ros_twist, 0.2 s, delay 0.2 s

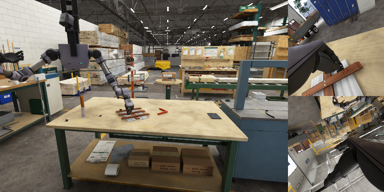R 578 -352 1377, 84 37 40, -28 92 -27, 96, tips 15 -12 123, 26 102 126, 5 106 125, -16 106 122, -40 103 103. L 511 471 828, 6 -1 -100, -98 -17 -5, 0, tips 15 -42 124, 21 -53 125, 5 -54 124, -12 -43 56, -28 -40 51. Base. Camera 1930 224 1384, -93 27 -26, 28 96 0

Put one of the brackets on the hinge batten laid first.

right_twist: {linear: {x: 0.000, y: 0.000, z: 0.000}, angular: {x: 0.00, y: 0.00, z: 0.00}}
right_gripper: {position: 0.096}
right_thumb: {thumb_x: 0.000, thumb_y: 0.000, thumb_z: 0.000}
right_index: {index_x: 0.000, index_y: 0.000, index_z: 0.000}
right_middle: {middle_x: 0.000, middle_y: 0.000, middle_z: 0.000}
right_ring: {ring_x: 0.000, ring_y: 0.000, ring_z: 0.000}
right_little: {little_x: 0.000, little_y: 0.000, little_z: 0.000}
left_twist: {linear: {x: -0.002, y: -0.007, z: -0.026}, angular: {x: 0.00, y: 0.00, z: 0.04}}
left_gripper: {position: 0.000}
left_thumb: {thumb_x: 0.000, thumb_y: 0.000, thumb_z: 0.000}
left_index: {index_x: 0.000, index_y: 0.000, index_z: 0.000}
left_middle: {middle_x: 0.000, middle_y: 0.000, middle_z: 0.000}
left_ring: {ring_x: 0.000, ring_y: 0.000, ring_z: 0.000}
left_little: {little_x: 0.000, little_y: 0.000, little_z: 0.000}
cmd_vel: {linear: {x: 0.000, y: 0.000}, angular: {z: 0.00}}
